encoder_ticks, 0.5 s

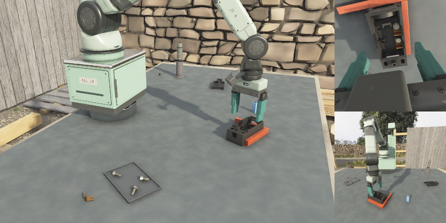R joints 8 56 14 90 -20 36 -51, 538 -12 89, 0 1 -100, 92 -39 0, 82. Camera 638 -919 476, -36 84 -40, 92 39 -1
2138,2688,2211,3073,1824,2455,1472,82

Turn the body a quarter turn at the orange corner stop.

2135,2698,2206,3071,1820,2444,1475,82
